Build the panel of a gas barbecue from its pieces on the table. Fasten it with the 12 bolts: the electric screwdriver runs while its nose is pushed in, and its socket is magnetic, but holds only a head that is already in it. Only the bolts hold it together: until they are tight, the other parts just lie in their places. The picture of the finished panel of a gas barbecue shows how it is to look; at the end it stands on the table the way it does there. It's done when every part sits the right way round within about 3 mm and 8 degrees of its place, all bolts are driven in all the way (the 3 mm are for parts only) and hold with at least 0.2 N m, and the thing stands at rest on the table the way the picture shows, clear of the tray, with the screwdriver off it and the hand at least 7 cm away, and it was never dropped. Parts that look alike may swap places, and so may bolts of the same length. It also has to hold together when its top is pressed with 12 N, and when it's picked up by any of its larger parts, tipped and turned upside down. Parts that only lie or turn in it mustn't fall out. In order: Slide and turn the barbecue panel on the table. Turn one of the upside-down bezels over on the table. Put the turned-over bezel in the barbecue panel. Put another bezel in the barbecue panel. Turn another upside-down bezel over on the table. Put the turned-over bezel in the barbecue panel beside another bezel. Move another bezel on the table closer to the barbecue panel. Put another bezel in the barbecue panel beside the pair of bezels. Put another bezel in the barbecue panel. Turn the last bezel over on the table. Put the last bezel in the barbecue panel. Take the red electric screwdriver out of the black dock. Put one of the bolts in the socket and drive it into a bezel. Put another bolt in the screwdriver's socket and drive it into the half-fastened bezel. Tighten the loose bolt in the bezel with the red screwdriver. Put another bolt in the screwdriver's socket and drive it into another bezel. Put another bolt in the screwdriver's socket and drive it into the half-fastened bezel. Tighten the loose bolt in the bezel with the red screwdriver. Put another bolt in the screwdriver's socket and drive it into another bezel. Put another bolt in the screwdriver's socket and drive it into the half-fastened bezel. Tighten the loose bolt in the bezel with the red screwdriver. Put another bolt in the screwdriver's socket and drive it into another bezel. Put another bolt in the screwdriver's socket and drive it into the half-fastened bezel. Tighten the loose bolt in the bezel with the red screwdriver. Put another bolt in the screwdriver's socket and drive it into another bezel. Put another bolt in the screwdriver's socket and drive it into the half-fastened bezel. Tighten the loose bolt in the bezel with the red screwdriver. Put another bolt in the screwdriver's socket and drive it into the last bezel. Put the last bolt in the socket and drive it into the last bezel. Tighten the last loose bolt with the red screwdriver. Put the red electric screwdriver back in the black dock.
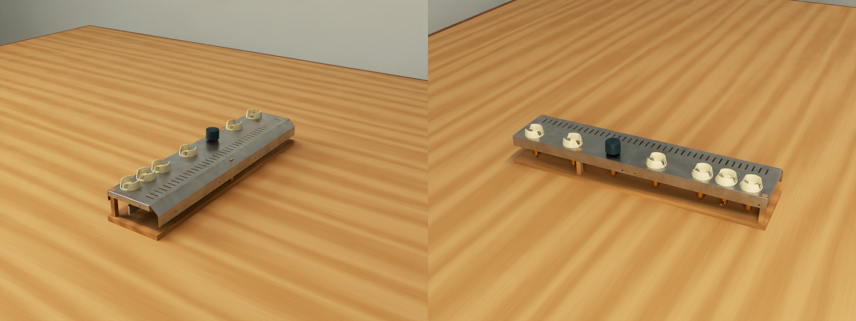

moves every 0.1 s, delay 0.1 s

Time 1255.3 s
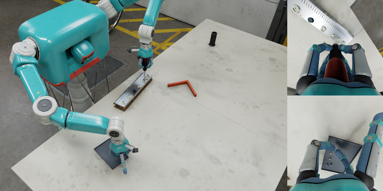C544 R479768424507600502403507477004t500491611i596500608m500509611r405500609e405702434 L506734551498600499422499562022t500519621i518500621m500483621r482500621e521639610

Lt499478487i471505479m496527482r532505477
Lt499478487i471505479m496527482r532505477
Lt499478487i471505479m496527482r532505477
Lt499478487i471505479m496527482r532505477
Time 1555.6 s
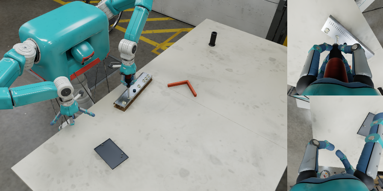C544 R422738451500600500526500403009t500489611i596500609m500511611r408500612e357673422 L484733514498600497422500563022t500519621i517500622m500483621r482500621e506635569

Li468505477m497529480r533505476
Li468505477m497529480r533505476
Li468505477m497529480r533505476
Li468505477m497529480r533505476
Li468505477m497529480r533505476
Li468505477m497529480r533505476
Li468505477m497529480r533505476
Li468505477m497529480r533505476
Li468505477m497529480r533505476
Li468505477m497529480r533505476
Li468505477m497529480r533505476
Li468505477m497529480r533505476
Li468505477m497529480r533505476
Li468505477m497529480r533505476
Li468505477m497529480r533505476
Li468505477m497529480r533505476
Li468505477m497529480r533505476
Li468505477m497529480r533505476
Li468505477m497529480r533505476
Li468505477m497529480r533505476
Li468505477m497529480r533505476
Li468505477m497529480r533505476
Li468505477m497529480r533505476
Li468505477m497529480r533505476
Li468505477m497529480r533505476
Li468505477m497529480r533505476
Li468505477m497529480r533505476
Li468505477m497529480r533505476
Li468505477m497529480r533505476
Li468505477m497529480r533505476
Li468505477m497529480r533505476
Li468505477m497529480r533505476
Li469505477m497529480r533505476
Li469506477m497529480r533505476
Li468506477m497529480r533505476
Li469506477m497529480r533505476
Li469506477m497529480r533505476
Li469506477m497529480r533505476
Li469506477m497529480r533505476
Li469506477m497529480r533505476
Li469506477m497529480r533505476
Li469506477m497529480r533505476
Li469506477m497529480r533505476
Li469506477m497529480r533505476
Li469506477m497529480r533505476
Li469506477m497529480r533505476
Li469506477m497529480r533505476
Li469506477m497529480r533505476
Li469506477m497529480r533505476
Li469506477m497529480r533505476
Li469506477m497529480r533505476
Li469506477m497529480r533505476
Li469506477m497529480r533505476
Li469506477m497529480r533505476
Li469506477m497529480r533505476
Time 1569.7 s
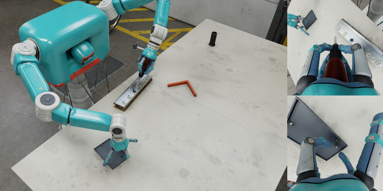C544 R478767426500600500568500427030t500479611i596500609m500522611r408500612e408695434 L505720522460580455422496563022t500519621i517500622m500483621r482500621e527653614

L531493488492502514500i469506478m497529480r533506476
L522495491494501510500i469506478m497529480r533506476
L513497495496500506500i469506478m497529480r533506476
R499498501 L505498499i469506478m497529480r533506476
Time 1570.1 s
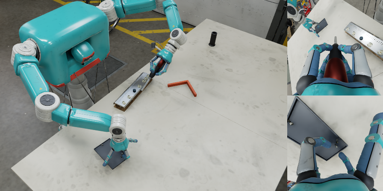C544 R478767426500600500568500427030t500479611i596500609m500522611r408500612e408695434 L519717516443564449426487566022t500519621i517500622m500483621r482500621e530666612

L501498500499500500500i469506478m497529480r533506476
Li469506478m497529480r533506476
Li469506478m497529480r533506476
Li469506478m497529480r533506476
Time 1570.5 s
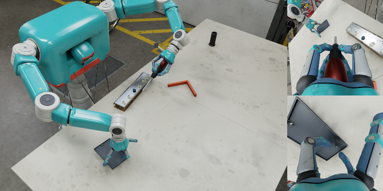C544 R477767426500600500568500427030t500479611i596500609m500522611r408500612e408695434 L520717516441562447426487567022t500519621i517500622m500483621r482500621e530667611

Li469506478m497529480r533506476
Li469506478m497529480r533506476
Li469506478m497529480r533506476
Li469506478m497529480r533506476
Li469506478m497529480r533506476
Li469506478m497529480r533506476
Li469506478m497529480r533506476
Li469506478m497529480r533506476
Li469506478m497529480r533506476
Li469506478m497529480r533506476
Li469506478m497529480r533506476
Li469506478m497529480r533506476
Li469506478m497529480r533506476
Li469506478m497529480r533506476
Li469506478m497529480r533506476
Li469506478m497529480r533506476
Li469506478m497529480r533506476
Li469506478m497529480r533506476
Li469506478m497529480r533506476
Li469506478m497529480r533506476
Li469506478m497529480r533506476
Li469506478m497529480r533506476
Li469506478m497529480r533506476
R500502500 Li469506478m497529480r533506476
R500508498 Li469506478m497529480r533506476
R499512498 Li469506478m497529480r533506476
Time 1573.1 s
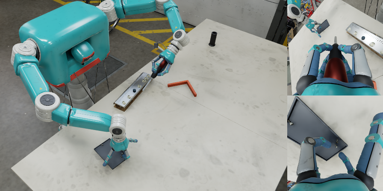C544 R478767426500600500568500427030t500479611i596500609m500522611r408500612e408696434 L520717516442562447426487566022t500519621i517500622m500483621r482500621e530667611

R499510499 Li469506478m497529480r533506476
R499506500t500502499m500498499 Li469506478m497529480r533506476
R499502501t500505498i498500502m500494498r497500498 Li469506478m497529480r533506476
R499502502t500507496i495500504m500491496r501500500 Li469506478m497529480r533506476
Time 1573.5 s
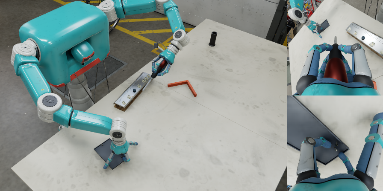C544 R478772425500600500568500427029t500479611i596500609m500521610r408500612e409698435 L520717516442562447426487566022t500519621i517500622m500483621r482500621e530667611

R499502502t500508495i495500504m500489494r504500503 Li469506478m497529480r533506476
R498501503t500507497i495500504m500491495r505500504 Li469506478m497529480r533506476
R496499504i495500504m500493498r505500504 Li469506478m497529480r533506476
R495499505t500504500i495500504r505500504 Li469506478m497529480r533506476
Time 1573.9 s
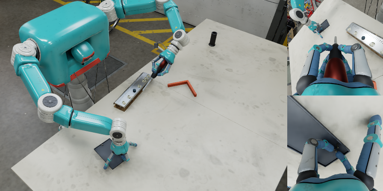C544 R477773425500600500568500427009t500488606i592500612m500510605r409500613e408699435 L520717516442562447426487566022t500519621i517500622m500483621r482500621e530667611

R495499505t500503500i495500504m500496500r505500504 Li469506478m497529480r533506476
R496498503i498500502m500499501r503500502 Li469506478m497529480r533506476
R497496501t500497502i501500499m500504503r499500499 Li469506478m497529480r533506476
R499492500t500495504i503500497m500507506r493500494 Li469506478m497529480r533506476
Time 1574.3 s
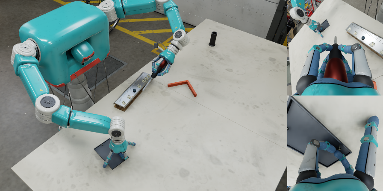C544 R476772427500600500568500427000t500492606i590500614m500506604r411500615e407698434 L520717516442562447426487566022t500519621i517500622m500483621r482500621e530667611

R501488499t500495505m500507506r493500495 Li469506478m497529480r533506476
R501487496t500497503i508500494m500504504r494500495 Li469506478m497529480r533506476
R498488491t500502499i507500495m500498499r499500499 Li469506478m497529480r533506476
R496491491t500506496i503500497m500491495r502500502 Li469506478m497529480r533506476
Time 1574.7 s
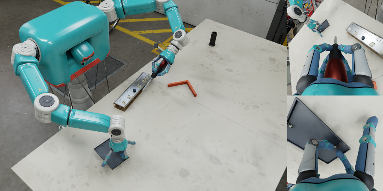C544 R476769426500600500568500427012t500487611i590500614m500512611r405500610e407696433 L520717516442562447426487566022t500519621i517500622m500483621r482500621e530667611

R497494496t500509494i498500502m500487491r505500504 Li469506478m497529480r533506476
R499497500t500507496i495500504r506500504 Li469506478m497529480r533506476
Rt500505498i495500504m500493496r506500504 Li469506478m497529480r533506476
Ri495500504r506500504 Li469506478m497529480r533506476
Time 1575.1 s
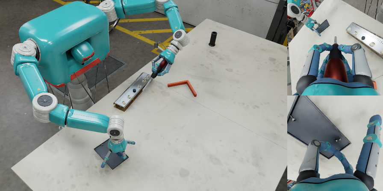C544 R475767424500600500568500427000t500493607i591500613m500504605r410500614e406695433 L520717516442562447426487566022t500519621i517500622m500483621r482500621e530667611

Ri494500504r506500504 Li469506478m497529480r533506476
Rt500504499m500494497r506500503 Li469506478m497529480r533506476
Rt500497504i507500495m500505505r489500492 Li469506478m497529480r533506476
Rm500505504r489500492 Li469506478m497529480r533506476
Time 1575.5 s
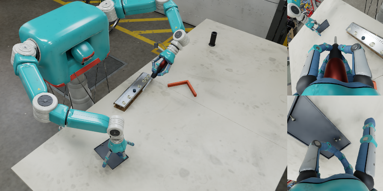C544 R475767424500600500568500427000t500494608i584500618m500504607r417500618e406695433 L520717516442562447426487566022t500519621i517500622m500483621r482500621e530667611

Rr489500491 Li469506478m497529480r533506476
Ri503500497r495500495 Li469506478m497529480r533506476
Ri503500497 Li469506478m497529480r533506476
Rr499500499 Li469506478m497529480r533506476
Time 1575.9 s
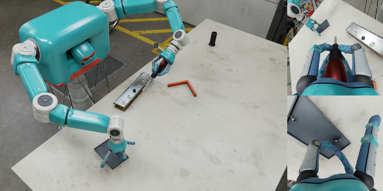C544 R475767424500600500568500427004t500491611i592500613m500508611r406500610e406695433 L520717516442562447426487566022t500519621i517500622m500483621r482500621e530667611

Ri503500498r500500501 Li469506478m497529480r533506476
Li469506478m497529480r533506476
Ri503500497r499500500 Li469506478m497529480r533506476
Ri504500497 Li469506478m497529480r533506476
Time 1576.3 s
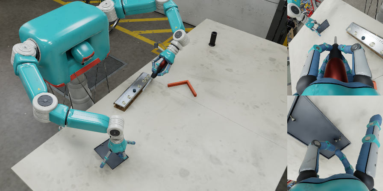C544 R475767424500600500568500427004t500491611i593500612m500509611r404500609e406695433 L520717516442562447426487566022t500519621i517500622m500483621r482500621e530667611

Li469506478m497529480r533506476
Li469506478m497529480r533506476
Li469506478m497529480r533506476
Li469506478m497529480r533506476
Li469506478m497529480r533506476
Li469506478m497529480r533506476
Li469506478m497529480r533506476
Li469506478m497529480r533506476
Li469506478m497529480r533506476
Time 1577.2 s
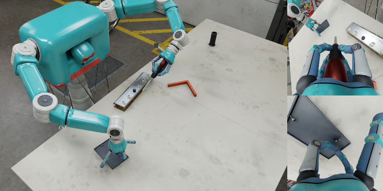C544 R475767424500600500568500427004t500491611i596500609m500509611r404500609e406695433 L520717516442562447426487566022t500519621i517500622m500483621r482500621e530667611

Li469506478m497529480r533506476
Li469506478m497529480r533506476
R500498501 Li469506478m497529480r533506476
R502496504 Li469506478m497529480r533506476
R505493508 Li469506478m497529480r533506476
R510489513 Li469506478m497529480r533506476
R515486519 Li469506478m497529480r533506476
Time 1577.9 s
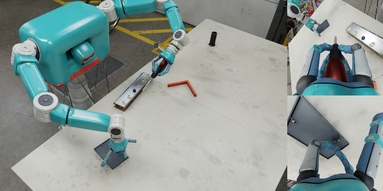C544 R477766425500600500568500427004t500491611i596500609m500509611r404500609e407695433 L520717516442562447426487566022t500519621i517500622m500483621r482500621e530667611

R519485525 Li469506478m497529480r533506476
R522484529 Li469506478m497529480r533506476
R523485531 Li469506478m497529480r533506476
R522487530 Li469506478m497529480r533506476
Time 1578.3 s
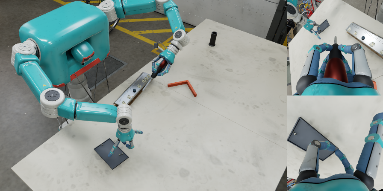C544 R485760435500600500568500427004t500491611i596500609m500509611r404500609e414692438 L520717516442562447426487566022t500519621i517500622m500483621r482500621e530667611

R520491526 Li469506478m497529480r533506476
R517493522 Li469506478m497529480r533506476
R511495515 Li469506478m497529480r533506476
R506496509 Li469506478m497529480r533506476
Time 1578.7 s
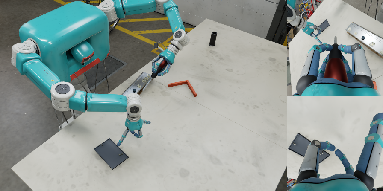C544 R494756447499600500568500427004t500491611i596500609m500509611r404500609e423691445 L520717516442562447426487566022t500519621i517500622m500483621r482500621e530667611

Li469506478m497529480r533506476
R500498502 Li469506478m497529480r533506476
Li469506478m497529480r533506476
Li469506478m497529480r533506476
Li469506478m497529480r533506476
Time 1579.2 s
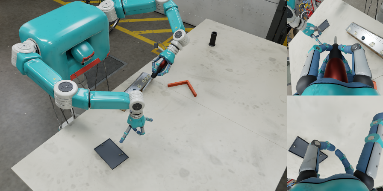C544 R496756449500600500568500427004t500491611i596500609m500509611r404500609e424691447 L520717516442562447426487566022t500519621i517500622m500483621r482500621e530667611

R499499500 Li469506478m497529480r533506476
Li469506478m497529480r533506476
Li469506478m497529480r533506476
Li469506478m497529480r533506476
Lt499478487i469506478m497529480r533506476
Lt499478487i469506478m497529480r533506476
Lt499478487i469506478m497529480r533506476
Lt499478487i469506478m497529480r533506476
Lt499478487i469506478m497529480r533506476
Lt499478487i469506478m496529480r533506476
Lt499478487i469506478m496529480r533506476
Lt499478487i469506478m496529480r533506476
Lt499478487i469506478m496529480r533506476
Lt499478487i469506478m496529480r533506476
Lt499478487i469506478m496529480r533506476
Lt499478487i469506478m496529480r533506476
Lt499478487i469506478m496529480r533506476
Lt499478487i469506478m496529480r533506476
Lt499478487i469506478m496529480r533506476
Lt499478487i469506478m496529480r533506476
Lt499478487i469506478m496529480r533506476
Lt499478487i469506478m496529480r533506476
Lt499478487i469506478m496529480r533506476
Lt499478487i469506478m496529480r533506476
Lt499478487i469506478m496529480r533506476
Lt499478487i469506478m496529480r533506476
Lt499478487i469506478m496529480r533506476
Lt499478487i469506478m496528480r533506476
Lt499478487i469506478m496528480r533506476
Lt499478487i469506478m496529480r533506476
Li469506478m496529480r533506476
Lt499478487i469506478m496529480r533506476
Lt499478487i469506478m496528480r533506476
Lt499478487i469506478m496528480r533506476
Lt499478487i469506478m496528480r533506476
Lt499478487i469506478m496529480r533506476
Lt499478487i469506478m496529480r533506476
Lt499478487i470506478m496528480r533506476
Lt499478487i470506478m496528480r533506476
Lt499478487i469506478m496528480r533506476
Lt499478487i469506479m496528480r533506476
Lt499478487i470506478m496528480r533506476
Li470506478m496528480r533506476
Lt499478487i470506478m496528480r533506476
Lt499478487i470506479m496528480r533506476
Lt499478487i470506479m496528480r533506476
Lt499478487i470506479m496528480r533506476
Lt499478487i469506479m496528480r533506476
Lt499478487i469506479m496528480r533506476
Li470506478m496528480r533506476
Li469506478m496528480r533506476
Li470506479m496528480r533506476
Lt499478487i470506478m496528480r533506476
Li470506479m496528480r533506476
Lt499478487i470506479m496528480r533506476
Lt499478487i469506479m496528480r533506476
Li469506479m496528480r533506476
Li470506478m496528480r533506476
Li470506478m496528480r533506476
Lt499478487i470506479m496528480r533506476
Lt499478487i470506479m496528480r533506476
Lt499478487i470506479m496528480r533506476
Lt499478487i470506479m496528480r533506476
Lt499478487i470506479m496528480r533506476
Lt499478487i470506479m496528480r533506476
R498498499500503500500 Lt499478487i470506479m496528480r533506476
R495499497501507499500 Lt499478487i470506479m496528480r533506476
R492500494501513499500 Lt499478487i470506479m496528480r533506476
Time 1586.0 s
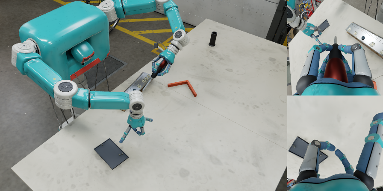C544 R496756449500600500567500426004t500491611i596500609m500509611r404500609e424691447 L520717516442562447426487566022t500519621i517500622m500483621r482500621e530667611

R488502490502522499500 Lt499478487i470506479m496528480r533506476
R484503485503529499500 Lt499478487i470506479m496528480r533506476
R481505482503534499500 Lt499478487i470506479m496528480r533506476
R481507481503537499500 Lt499478487i470506479m496528480r533506476
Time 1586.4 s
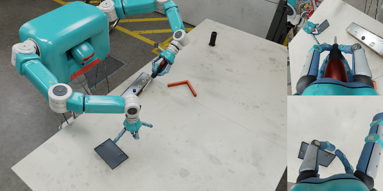C544 R491757444501600503541502409004t500491611i596500609m500509611r404500609e418692441 L520717516441562447426487566022t500519621i517500622m500483621r482500621e530667611

R480508482504537499500 Lt499478487i470506479m496528480r533506476
R480509482505537499500 Lt499478487i470506479m496528480r533506476
R480510482505538500500 Lt499478487i470506479m496528480r533506476
R481510483505536501500 Lt499478487i470506479m496528480r533506476
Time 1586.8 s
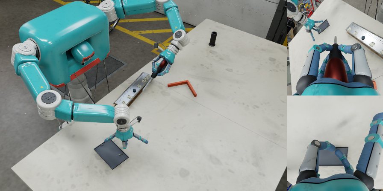C544 R483761436505600507486508401004t500491611i596500609m500509611r404500609e408694434 L520717516442562447426487566022t500519621i517500622m500483621r482500621e530667611

R483509484504532501500 Lt499478487i470506479m496528480r533506476
R486508488503525500500 Lt499478487i470506479m496528480r533506476
R491505492503516500500 Lt499478487i470506479m496528480r533506476
R495502496502509500500 Lt499478487i470506479m496528480r533506476
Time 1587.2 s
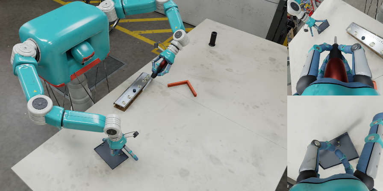C544 R476766429509599510442513420004t500491611i596500609m500509611r404500609e401697430 L520717516442562447426487566022t500519621i517500622m500483621r482500621e530667611

Lt499478487i470506479m496528480r533506476
Lt499478487i470506479m496528480r533506476
Lt499478487i470506479m496528480r533506476
Lt499478487i470506479m496528480r533506476
Lt499478487i470506479m496528480r533506476
Lt499478487i470506479m496528480r533506476
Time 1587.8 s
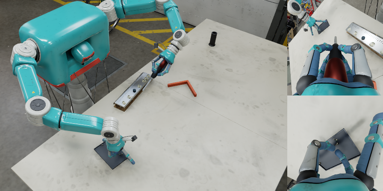C544 R475767428509599511436514425004t500491611i596500609m500509611r404500609e399697430 L520717516442562447426487566022t500519621i517500622m500483621r482500621e530667611

Lt499478487i470506479m496528480r533506476
Lt499478487i470506479m496528480r533506476
Lt499478487i470506479m496528480r533506476
Lt499478487i470506479m496528480r533506476
Lt499478487i470506479m496528480r533506476
Lt499478487i470506479m496528480r533506476
Lt499478487i470506479m496528480r533506476
Lt499478487i470506479m496528480r533506476
Lt499478487i470506479m496528480r533506476
Li470506478m496528480r533506476
Li470506478m496528480r533506476
Lt499478487i470506479m496528480r533506476
Lt499478487i470506479m496528480r533506476
Lt499478487i470506479m496528480r533506476
Li470506478m496528480r533506476
Li470506478m496528480r533506476
Lt499478487i470506479m496528480r533506476
Lt499478487i470506479m496528480r533506476
Lt499478487i470506479m496528480r533506476
Lt499478487i470506479m496528480r533506476
Lt499478487i470506479m496528480r533506476
Lt499478487i470506479m496528480r533506476
Li470506478m496528480r533506476
Li470506478m496528480r533506476
Lt499478487i470506479m496528480r533506476
Lt499478487i470506479m496528480r533506476
Lt499478487i470506479m496528480r533506476
Lt499478487i470506479m496528480r533506476
Lt499478487i470506479m496528480r533506476
Lt499478487i470506479m496528480r533506476
Lt499478487i470506479m496528480r533506476
Lt499478487i470506479m496528480r533506476
Lt499478487i470506479m496528480r533506476
Lt499478487i470506479m496528480r533506476
Lt499478487i470506479m496528480r533506476
Lt499478487i470506479m496528480r533506476
Lt499478487i470507479m496528480r533506476
R499501501 Li470507478m496528480r533506476
R498507501500498500500 Li470507478m496528480r533506476
R497511501500496500500 Lt499478487i470507479m496528480r533506476
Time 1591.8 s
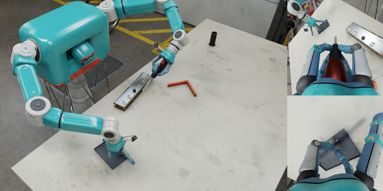C544 R475768428509599511436514424004t500491611i596500609m500509611r404500609e399698430 L520717516442562447426487566022t500519621i517500622m500483621r482500621e530667611

R497511501 Lt499478487i470507479m496528480r533506476
R498508501 Lt499478487i470507479m496528480r533506476
R498505501 Lt499478487i470507479m496528480r533506476
R499503500 Lt499478487i470507479m496528480r533506476
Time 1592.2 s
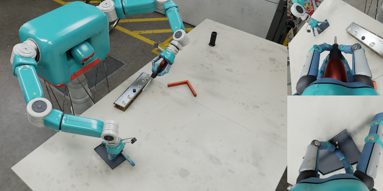C544 R474772428509599511439514422003t500491611i596500609m500508610r404500609e400700430 L520717516442562447426487566022t500519621i517500622m500483621r482500621e530667611

R501503499 Lt499478487i470507479m496528480r533506476
R502502498m500502502 Lt499478487i470507479m496528480r533506476
R503502497m500502503 Lt499478487i470507479m496528480r533506476
R503502496m500503504 Lt499478487i470507479m496528480r533506476
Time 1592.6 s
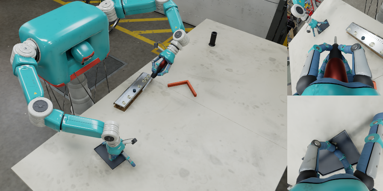C544 R475772428509599511438514422001t500492611i596500609m500507609r404500609e400700431 L520717516442562447426487566022t500519621i517500622m500483621r482500621e530667611

R500502495500499500500 Lt499478487i470507479m496528480r533506476
R497503494499499501500m500505505 Lt499478487i470507479m496528480r533506476
R496503493499500501500 Lt499478487i470507479m496528480r533506476
R495503493499500501500m500507505 Li470507478m496528480r533506476
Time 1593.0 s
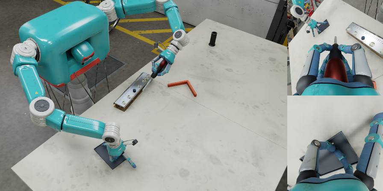C544 R475773426508599510439513422000t500492610i596500609m500505609r404500609e402700432 L520717516442562447426487566022t500519621i517500622m500483621r482500621e530667611

R495502493498500502500m500508505 Lt499478487i470507479m496528480r533506476
R495502493498501502500t500499502m500509506 Lt499478487i470507479m496528480r533506476
R495502494498501502500m500509506 Lt499478487i470507479m496528480r533506476
R495502493497500503500m500509507 Lt499478487i470507479m496528480r533506476
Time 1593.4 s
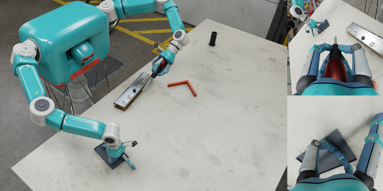C544 R474772423507599508439510422001t500492611i596500609m500506609r404500609e402700432 L520717516442562447426487566022t500519621i517500622m500483621r482500621e530667611

R495503493497500503500m500509506 Lt499478487i470507479m496528480r533506476
R495503494496500503500m500509506 Lt499478487i470507479m496528480r533506476
R495503494496500504500m500510506 Lt499478486i470507478m496528480r533506476
R495505494496500504500 Lt499478486i470507478m496528480r533506476
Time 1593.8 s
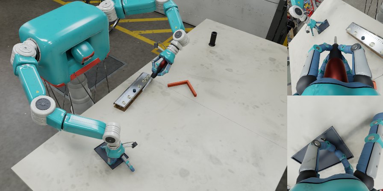C544 R473772421503600503439504421003t500492611i596500609m500508610r404500609e403699432 L520717516442562447426487566022t500519621i517500622m500483621r482500621e530667611

R495509496 Lt499478487i470507479m496528480r533506476
R496513498t500504501m500499503 Lt499478487i470507479m496528480r533506476
R496513498m500497502 Lt499478487i470507479m496528480r533506476
R497512498t500503502m500497502 Lt499478487i470507479m496528480r533506476
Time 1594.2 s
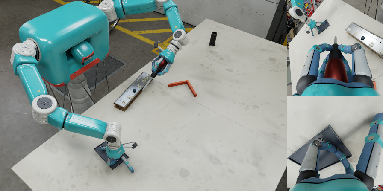C544 R473773420501600500438500421000t500495609i596500609m500507609r404500609e404699433 L520717516442562447426487566022t500519621i517500622m500483621r482500621e530667611

Rt500499500m500499499 Lt499478487i470507479m496528480r533506476
R498512498t500502498i496500503m500495497r502500502 Lt499478487i470507479m496528480r533506476
Ri495500504r504500503 Lt499478487i470507479m496528480r533506476
Rt500503500i495500504m500494498r506500505 Lt499478487i470507479m496528480r533506476
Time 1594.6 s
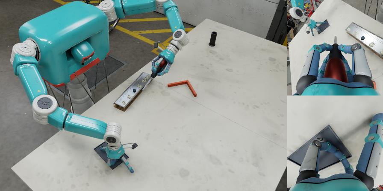C544 R473773420500600500438500421000t500494608i594500610m500507607r404500609e405699433 L520717516442562447426487566022t500519621i517500622m500483621r482500621e530667611

Rt500504500i495500504 Lt499478487i470507479m496528480r533506476
Rt500504499i495500504m500493497r505500504 Lt499478487i470507479m496528480r533506476
R499510498i495500504m500492496 Lt499478487i470507479m496528480r533506476
Rt500505498i495500504m500491495 Lt499478487i470507479m496528480r533506476
R500511498i495500504m500490495 Lt499478487i470507479m496528480r533506476
Rt500506497i495500504m500490494 Lt499478487i470507479m496528480r533506476
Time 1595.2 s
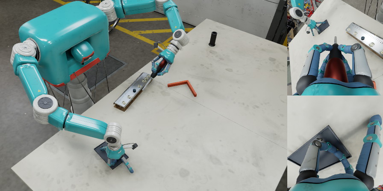C544 R473773419500600500438500421000t500495608i592500612m500507608r404500609e405699433 L520717516442562447426487566022t500519621i517500622m500483621r482500621e530667611

R499511498i495500504 Lt499478487i470507479m496528480r533506476
R499511498i495500504 Lt499478487i470507479m496528480r533506476
R499509498i494500505 Lt499478487i470507479m496528480r533506476
R499506498 Lt499478487i470507479m496528480r533506476
R499504498 Lt499478487i470507479m496528480r533506476
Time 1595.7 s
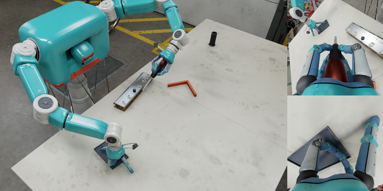C544 R473773419501600500438500421000t500495608i591500614m500507608r403500608e405699433 L520717516442562447426487566022t500519621i517500622m500483621r482500621e530667611

R498502498 Lt499478487i470507479m496528480r533506476
R498499498m500489493 Lt499478487i470507479m496528480r533506476
R499496499i495500503r505500504 Lt499478487i470507479m496528480r533506476
R498491499i495500503m500489492r505500504 Lt499478487i470507479m496528480r533506476
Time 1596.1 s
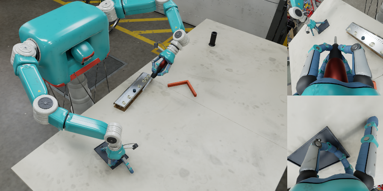C544 R474773419501600500439500421000t500495609i589500615m500506609r405500610e405699433 L520717516442562447426487566022t500519621i517500622m500483621r482500621e530667611

R498487500t500507495i495500503r505500504 Lt499478487i470507479m496528480r533506476
R499485501i494500503r505500504 Lt499478486i470507478m496528480r533506476
R499487501i495500503r506500504 Lt499478487i470507479m496528480r533506476
R499492500i495500503m500489491r506500504 Lt499478487i470507479m496528480r533506476
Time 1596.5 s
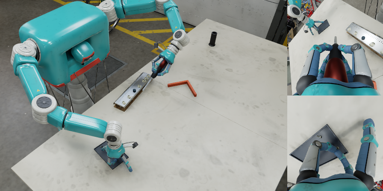C544 R473769418500600500439500421000t500495609i583500618m500506610r411500614e404696432 L520717516442562447426487566022t500519621i517500622m500483621r482500621e530667611

Ri496500502r506500504 Lt499478487i470507479m496528480r533506476
R499498501r506500503 Lt499478487i470507479m496528480r533506476
Rr505500503 Lt499478487i470507479m496528480r533506476
Ri498500500r504500502 Lt499478487i470507479m496528480r533506476
